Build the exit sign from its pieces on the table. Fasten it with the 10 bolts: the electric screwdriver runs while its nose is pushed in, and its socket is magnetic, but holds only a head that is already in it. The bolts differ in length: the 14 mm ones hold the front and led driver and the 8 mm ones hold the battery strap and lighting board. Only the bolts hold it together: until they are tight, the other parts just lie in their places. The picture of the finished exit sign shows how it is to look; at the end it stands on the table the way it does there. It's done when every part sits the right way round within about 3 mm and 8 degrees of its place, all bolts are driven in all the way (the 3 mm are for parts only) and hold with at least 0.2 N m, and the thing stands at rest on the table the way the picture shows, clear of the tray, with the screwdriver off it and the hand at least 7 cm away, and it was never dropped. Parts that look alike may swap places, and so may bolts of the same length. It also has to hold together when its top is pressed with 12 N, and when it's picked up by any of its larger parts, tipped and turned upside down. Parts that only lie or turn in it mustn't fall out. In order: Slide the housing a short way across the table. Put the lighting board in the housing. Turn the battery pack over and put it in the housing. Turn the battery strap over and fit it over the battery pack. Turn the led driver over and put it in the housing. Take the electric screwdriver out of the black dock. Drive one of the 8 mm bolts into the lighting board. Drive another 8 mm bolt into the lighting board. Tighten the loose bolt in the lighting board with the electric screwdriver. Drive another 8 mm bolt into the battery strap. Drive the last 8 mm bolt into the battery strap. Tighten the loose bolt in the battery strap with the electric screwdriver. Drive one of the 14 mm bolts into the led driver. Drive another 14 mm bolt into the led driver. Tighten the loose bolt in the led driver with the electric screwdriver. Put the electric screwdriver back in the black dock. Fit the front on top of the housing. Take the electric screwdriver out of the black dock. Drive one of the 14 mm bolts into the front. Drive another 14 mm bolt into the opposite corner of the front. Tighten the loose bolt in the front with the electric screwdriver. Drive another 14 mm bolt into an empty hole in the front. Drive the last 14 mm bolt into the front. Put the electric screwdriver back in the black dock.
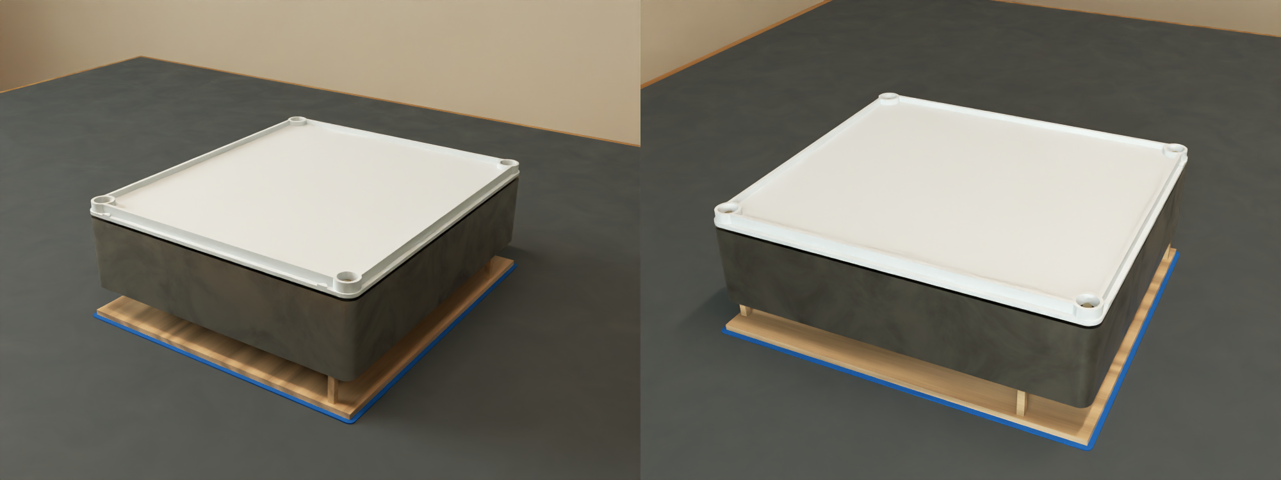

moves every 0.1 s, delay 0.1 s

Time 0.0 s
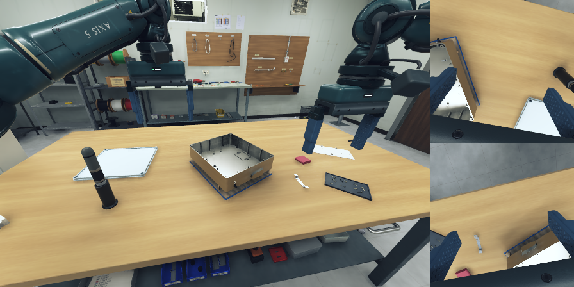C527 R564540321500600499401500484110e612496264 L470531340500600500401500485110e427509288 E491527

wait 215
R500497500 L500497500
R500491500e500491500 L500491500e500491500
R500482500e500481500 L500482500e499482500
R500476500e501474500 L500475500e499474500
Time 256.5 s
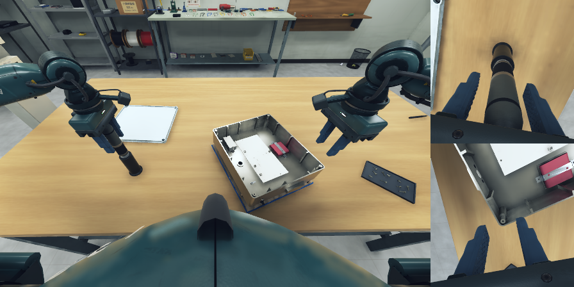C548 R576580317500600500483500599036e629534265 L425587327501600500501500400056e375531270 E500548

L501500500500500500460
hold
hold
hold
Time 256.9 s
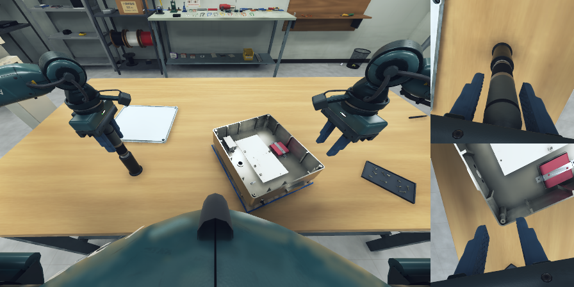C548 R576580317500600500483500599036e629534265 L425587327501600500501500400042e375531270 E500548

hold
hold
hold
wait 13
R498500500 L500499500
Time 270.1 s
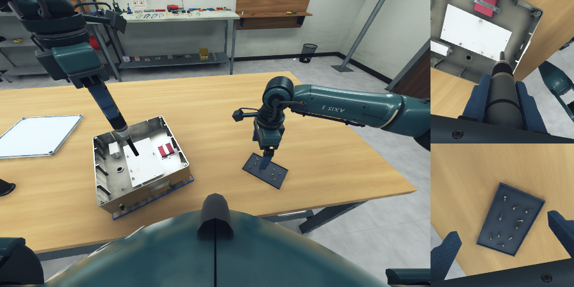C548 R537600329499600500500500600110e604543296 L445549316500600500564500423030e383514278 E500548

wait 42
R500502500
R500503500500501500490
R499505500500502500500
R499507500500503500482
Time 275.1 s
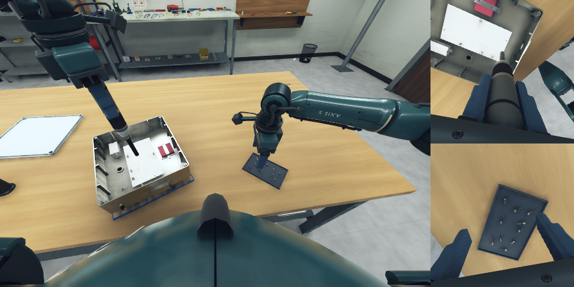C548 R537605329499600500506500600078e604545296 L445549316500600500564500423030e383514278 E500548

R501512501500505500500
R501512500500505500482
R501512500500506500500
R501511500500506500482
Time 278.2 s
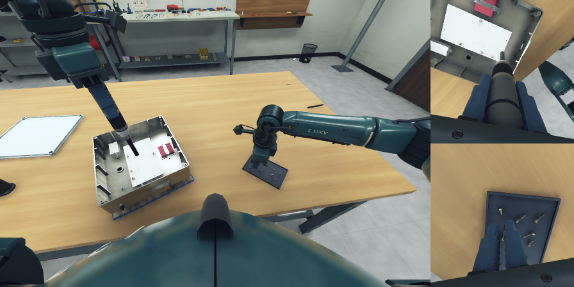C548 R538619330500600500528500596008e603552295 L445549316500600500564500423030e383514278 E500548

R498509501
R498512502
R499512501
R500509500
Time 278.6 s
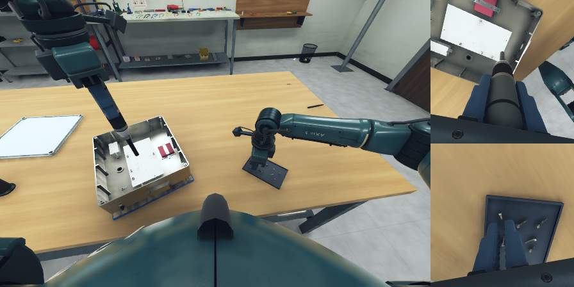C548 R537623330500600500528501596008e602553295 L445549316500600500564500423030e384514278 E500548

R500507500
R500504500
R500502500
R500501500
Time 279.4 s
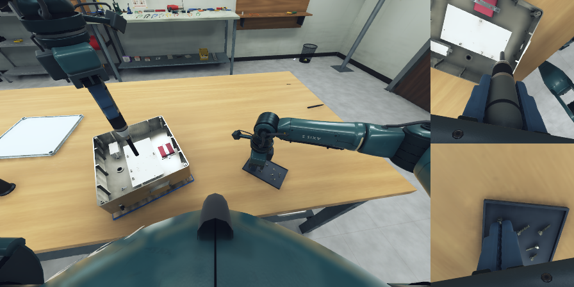C548 R537626330500600500528500596002e601555295 L445549316500600500564500423030e384514278 E500548

hold
hold
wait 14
R500499500 L501497501500499499500
R499497500 L502494503500499498500
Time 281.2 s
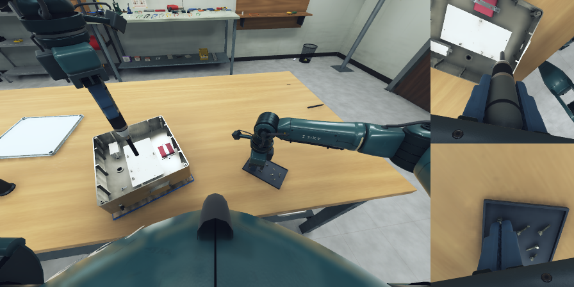C548 R537626330500600500528500596002e602555295 L445549316500600500564500423030e383514278 E500548

R495493501500499502500 L504490507500500495500
R488490504500498505500 L507487514500500492500
R480487507501496508500 L510487522500500489500
R471485510501495512500 L513490529500500486500
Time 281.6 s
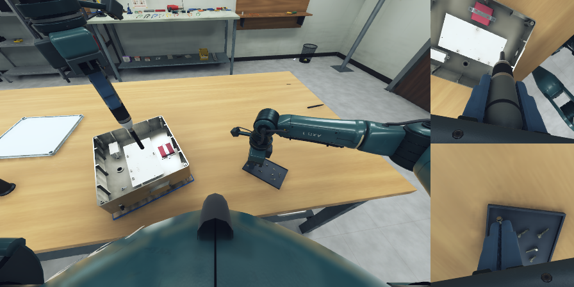C548 R534623331495600500526502597002e601554296 L447545321509600500564494423030e384514278 E500548

R463484513501493516500 L515498532500500484500
R454486515502491519500 L516510533501500483500
R449488516503490520500e484507508 L516522531501500482500
R449488515503491521500 L514533526501500481500e495524502
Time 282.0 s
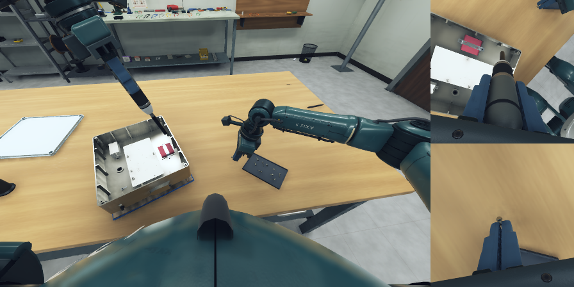C548 R517617337472596500514504599002e597556298 L453546334532595500561479423030e386517283 E500548

R455489514503492519500 L513540521500500482500
R462492512504493517500 L511542516500499483500
R470495510503495513500 L510542512500499485500
R479496507502497509500 L510537508501500488500
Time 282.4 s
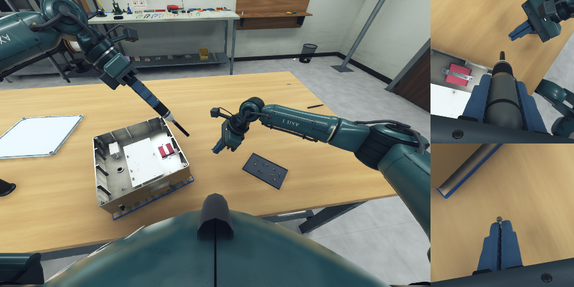C548 R499613342448586499502502600002e590560300 L459563342555584500554465424030e385529283 E500548

R487496504502498505500 L511531504501500491500
L511523502500500494500
L509515500500500497500
L507509500
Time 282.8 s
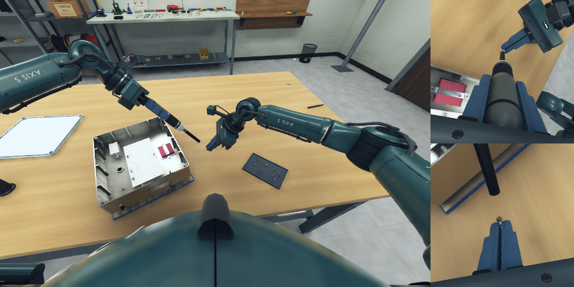C548 R494612344443582500499500600002e587562301 L463575344564577500550459423030e384537283 E500548

L504504500
R500500500
L500500499500500499500
hold
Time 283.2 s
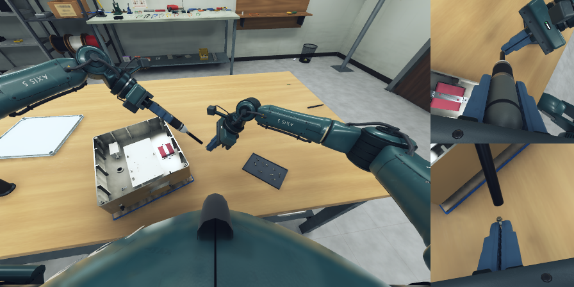C548 R494612344443582500499500600002e587562301 L465577344564577501549459423030e384538284 E500548

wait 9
L500499500
hold
hold
hold
hold
L500499500
hold
hold
hold
hold
hold
hold
hold
hold
L501500499
L504503498
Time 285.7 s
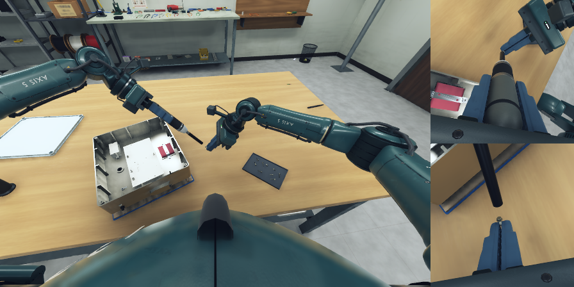C548 R494612344443582500499500600002e587562301 L465577344565576501549459423030e384539284 E500548

L507506497
L508506497
L507505497
L505503499
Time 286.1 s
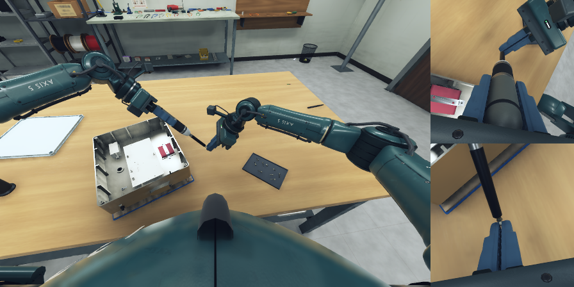C548 R494612344443582500499500600002e587562301 L467580343565576501549459423030e385539284 E500548

L502502500
R500499500 L500502500
L499502500
L498502500
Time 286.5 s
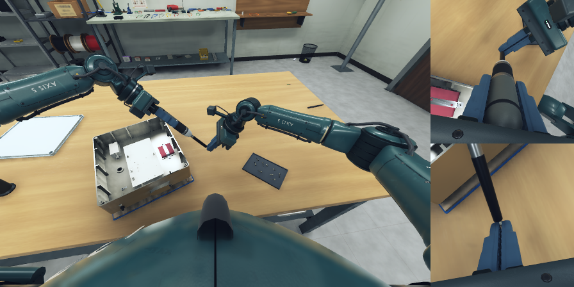C548 R495612344444583499499500600002e587562301 L468581343565576501549459423030e385540284 E500548

L498502499
hold
hold
hold
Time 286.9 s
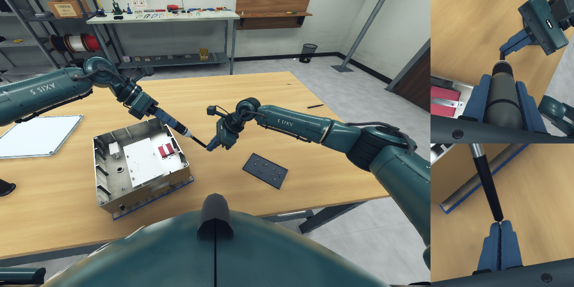C548 R494612344444583499499500600002e587562301 L467581343565576501549459423030e384540284 E500548

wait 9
L500500500
L501499500
L502499500502504501500
L502499500511514501500e502498503
L501499500518523500500
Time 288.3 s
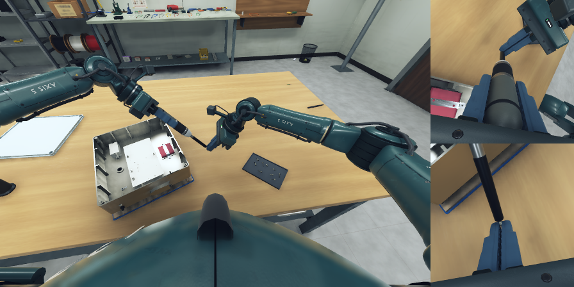C548 R494612344443582499499500600002e587562301 L468581343565576501546462420030e385540284 E500548

L500498500521526500500
L501498501521526500500
L501499501521526500500
L501499501521527500500
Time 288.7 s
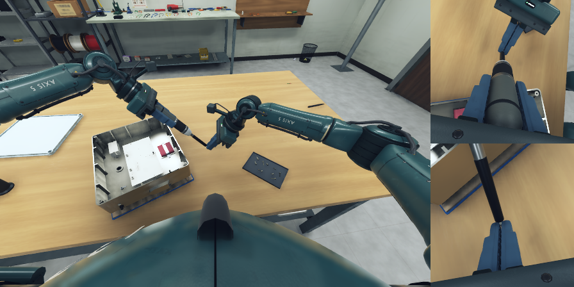C548 R494610344443582500499500600002e587561301 L468579344565576500513490401030e385540285 E500548

L500499500522527499500
L499499500522527499500
L499499500521526499500
L500498500521526499500e502501501
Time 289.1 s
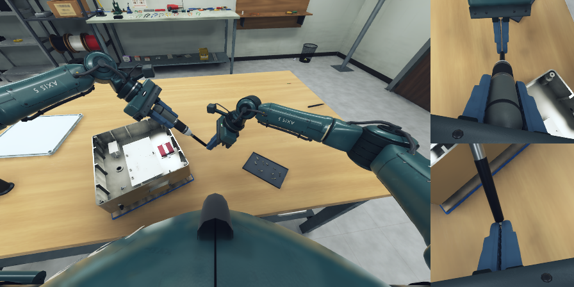C548 R494610344443582500499500600001e587561301 L468579344565576500475521406030e386542285 E500548

L501498500521526499500
L501498500518523500500
L500500500510513500500
L500498500
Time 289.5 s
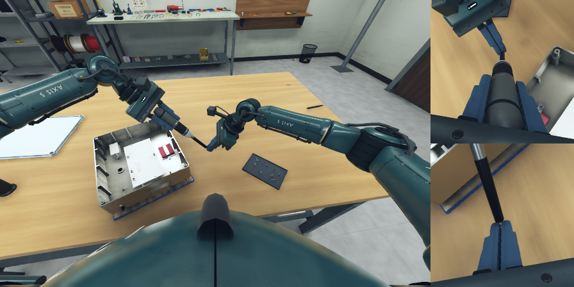C548 R494612344443582499499500600001e587562301 L468581344564577499446544428030e386545285 E500548

hold
hold
L500499500
hold
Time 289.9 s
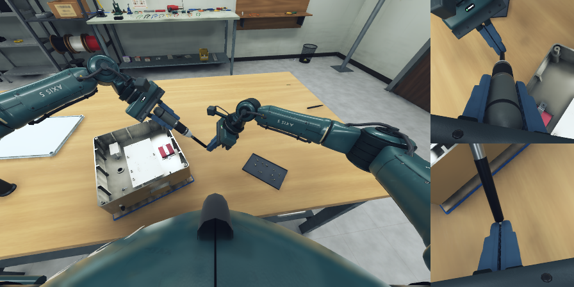C548 R494612344443582499499500600001e587562301 L468581344564577499445545429030e386545285 E500548

hold
hold
hold
hold
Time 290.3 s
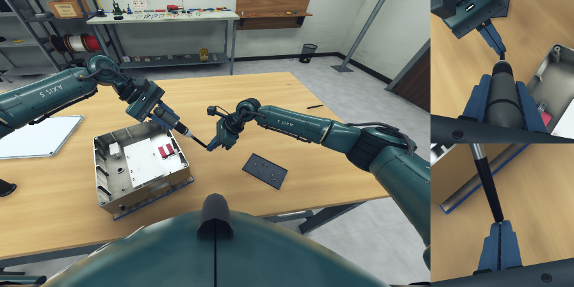C548 R494612344443582499499500600001e587562301 L468581344564577499446545429030e386545285 E500548

hold
hold
R500501500500500500514
R500501500500500500509
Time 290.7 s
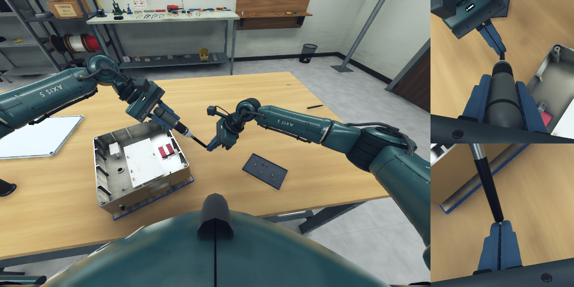C548 R494612344443582499499500600002e587562301 L468581344564577499446545429030e386545285 E500548

L499499500
hold
hold
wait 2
L499498499
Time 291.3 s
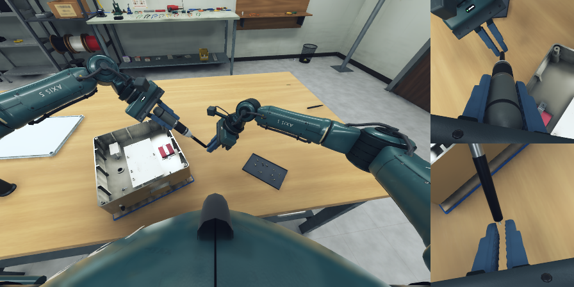C548 R494613344443582499499500600010e587562301 L468581344564577499446545429030e386545285 E500548

L498497499
L495494500
L493491501
L493491500
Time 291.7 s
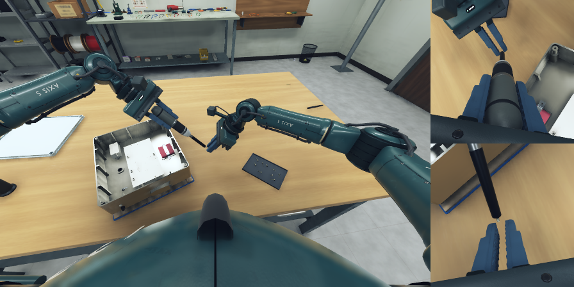C548 R494613344443582499499500600010e587562301 L467580344564577499446545429030e386545285 E500548

L495493499
L497496499
hold
L500499500
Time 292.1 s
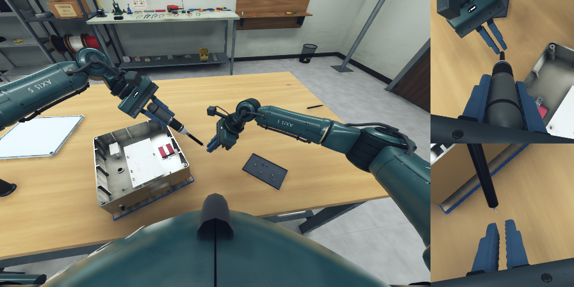C548 R494613344443582499499500600010e587562301 L465577344564577499446545429030e385544284 E500548

hold
hold
hold
hold
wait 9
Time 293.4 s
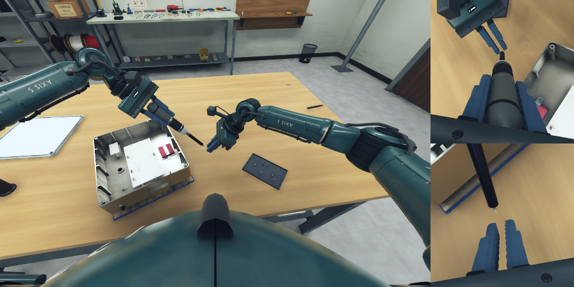C548 R494613344443582499499500600010e587562301 L465578344564577499446545429030e385544284 E500548

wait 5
R502498499 L498496499499499500500
R506495499499501499500 L496492498498498501500
R515495497498503498500 L494485496496493503500
R523496495497505496500 L493479495493488506500
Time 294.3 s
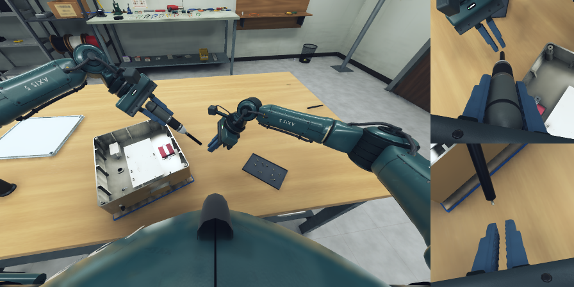C548 R496611344444583499500501600010e588562301 L464576343563577499447543427030e385543284 E500548

R532499492495508493500 L492470493489483510500
R538501491494511490500 L491463491486478512500
R543504489493513489500 L490460488484472514500
R546507488493515487500 L490461484484468515500e505466502
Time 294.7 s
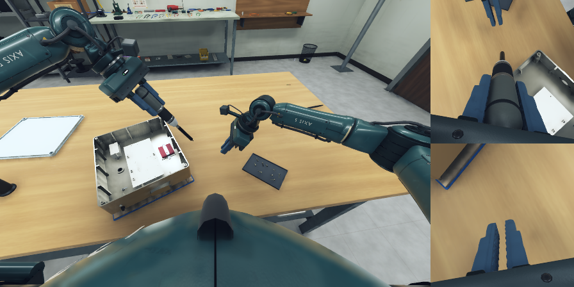C548 R510611340453588500514507599010e596558298 L460563340551586501465522409030e384535284 E500548

R548509487493517486500 L489467478485466516500
R549509487494517486500 L486475473487465516500
R550509487494517487500 L485487469489464516500
R549511486495517486500 L486498466491464516500
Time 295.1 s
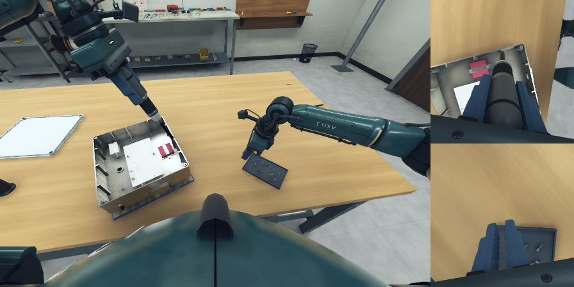C548 R530614335471596501539511591010e606554292 L455550330528596502511499401030e385522283 E500548

R547510486496517486500 L488510469494467515500
R545508485497517487500 L488520474496471513500
R539506487498515489500 L492529481497477510500
R533504489499512491500 L496534487498484507500e498505499
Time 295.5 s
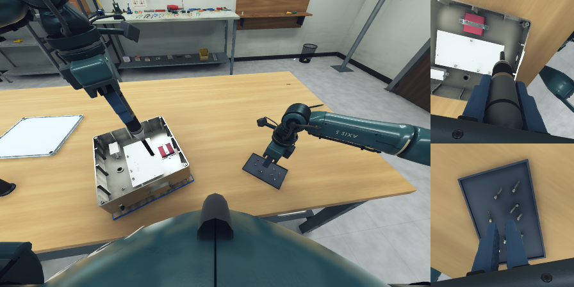C548 R550618329490599501562506578010e614552285 L450556318507600502554498416030e384519280 E500548

R525503492499508493500 L498535494498490504500
R516503496499506495500 L498532498
R508502499 L498526500
L499520501500500500500
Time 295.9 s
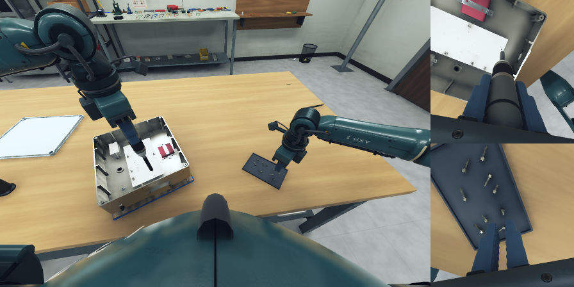C548 R559619326499600500571501570010e618551281 L449570316502600500564499423030e383522280 E500548

L501512500
L501506500
hold
R500500500
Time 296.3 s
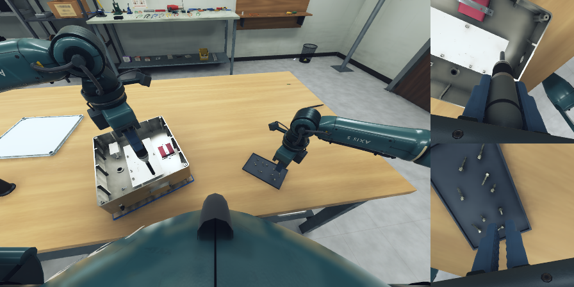C548 R560619326499600500571501570010e618551281 L449575316501600500564499423030e382525280 E500548

hold
hold
hold
hold
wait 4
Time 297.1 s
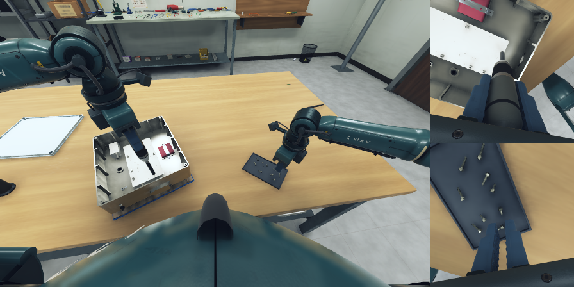C548 R560619326499600500571501570010e618551281 L449575316501600500564499423030e382525280 E500548

hold
hold
hold
hold
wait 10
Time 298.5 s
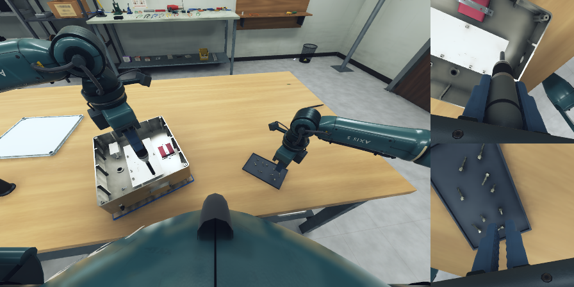C548 R560619326499600500571501570010e618551281 L449575316501600500564499423030e382525280 E500548

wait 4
R500501500 L500500499
R500504501 L501502499
R500508502 L501504500
R499512502 L501503500
R499513501 L500502500
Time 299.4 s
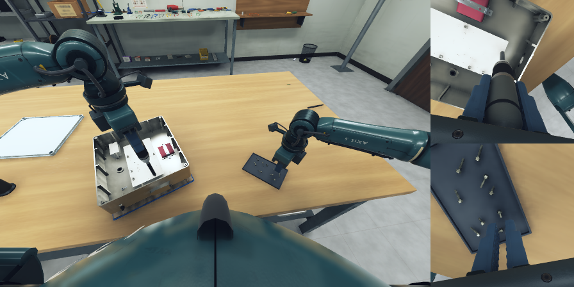C548 R559622327499600500571501570010e618551281 L449576316502600500564499423030e382525280 E500548

R500511501 L500501500
R500508501 L500501501
R500505500
R500503500
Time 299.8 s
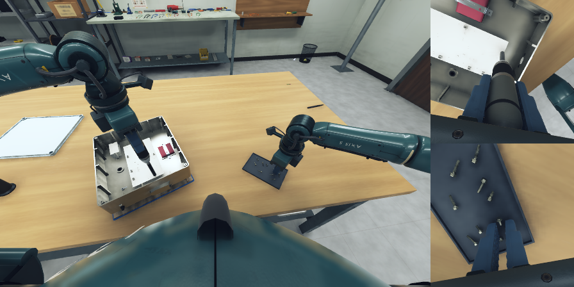C548 R559626327499600500571501571010e617553282 L449577316501600500564499423030e382526280 E500548

hold
R500502500500500500490
hold
R500502500 L500501500
hold
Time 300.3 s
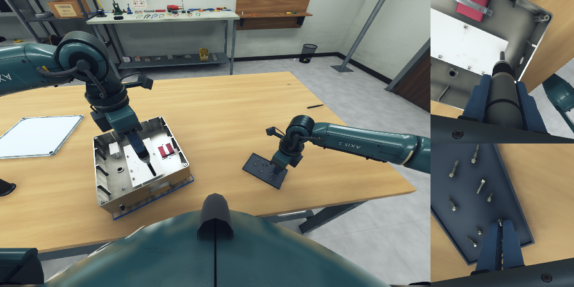C548 R559626328499600500571500571002e616554282 L449577316501600500564499423030e382526280 E500548

hold
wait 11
L499500500
L499499500
L499498500
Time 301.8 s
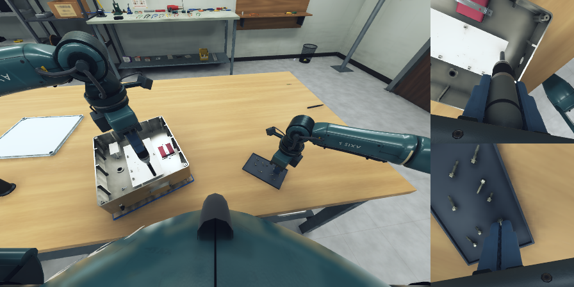C548 R559626328499600500571501571002e617553282 L449576316502600500564499423030e382526280 E500548

L499498501
L499499502
L499502501
hold
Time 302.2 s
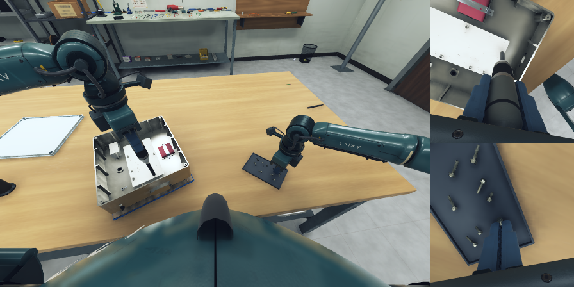C548 R559626328499600500571501571002e617553282 L448576316501600500564499423030e382526280 E500548

L500501500
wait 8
L501500501
hold
L500501501
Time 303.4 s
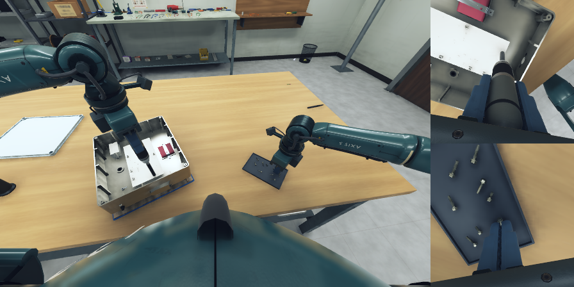C548 R559626328499600500571501571002e617553282 L449577316502600500564499423030e382526280 E500548

L500502501
hold
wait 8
L501501502
L502501502
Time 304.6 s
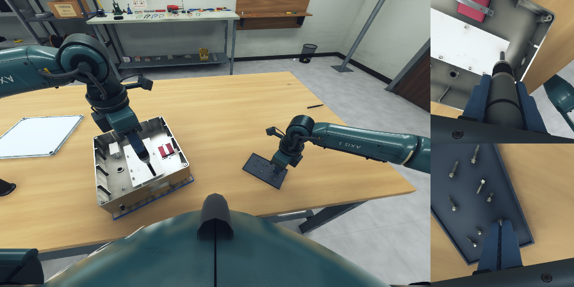C548 R559626328499600500571500571002e617553282 L449577317501600500564499423030e382526280 E500548

L500500502
L498500502501500500500
L497500500
L498500497
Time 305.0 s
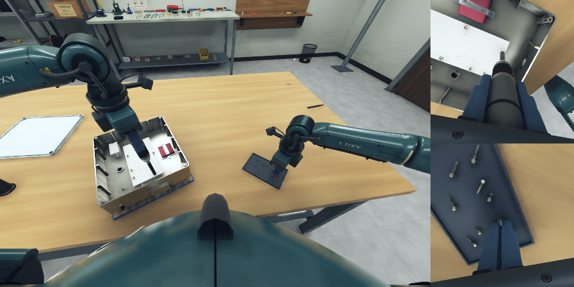C548 R559626328499600500571501571002e617553282 L449577317502600501564499423030e382526280 E500548

L499500496
L501500496
L502501497
L503501499
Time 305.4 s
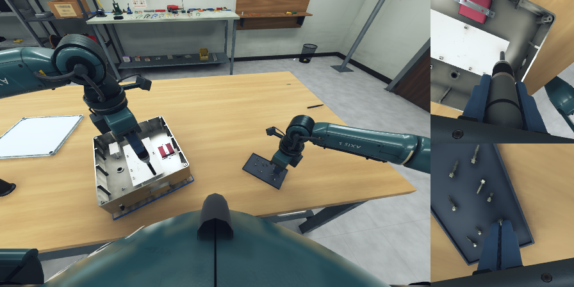C548 R559626328499600500571501571002e617553282 L449577316502600503564501423030e381526279 E500548

L501501500
L500501500
hold
hold
